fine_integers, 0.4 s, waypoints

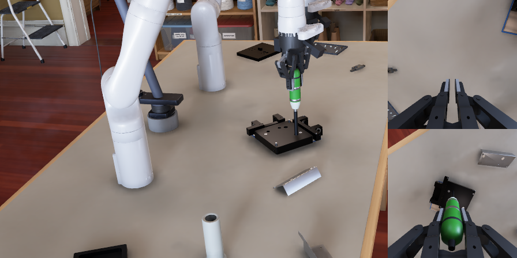R 455 -58 203, 0 0 -100, -43 -90 0, 31. L 420 299 171, 0 0 -100, -58 -81 0, 10. Camera 810 -1582 851, -36 82 -44, 93 35 -12
45465,-5808,20301,30632,-6854,37,3074,42027,29924,17095,29905,-9598,39,1000

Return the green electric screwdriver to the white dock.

45271,-5761,20402,30667,-6860,-35,0,42031,29922,17090,29904,-9597,36,1000
